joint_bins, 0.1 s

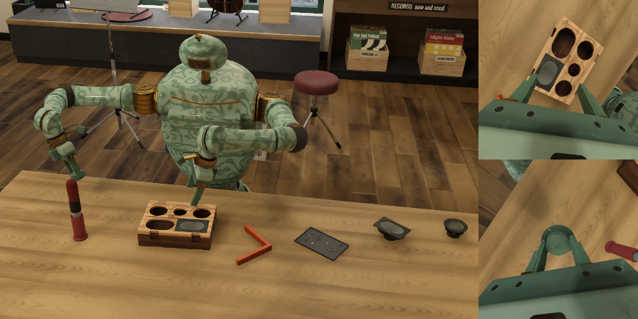R joints 104 89 -80 109 -104 108 -154, 448 -410 109, 0 33 -94, 62 74 26, 43. L joints 115 25 -81 83 -108 104 -40, 593 51 174, -1 -32 -95, -92 -36 13, 78. Torso joints 155. Base. Camera 1924 413 1089, -85 -14 -50, -17 99 1

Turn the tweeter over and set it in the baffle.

128 123 132 129 141 123 127 76 121 135 140 134 135 122 145 181 128 128 128 128
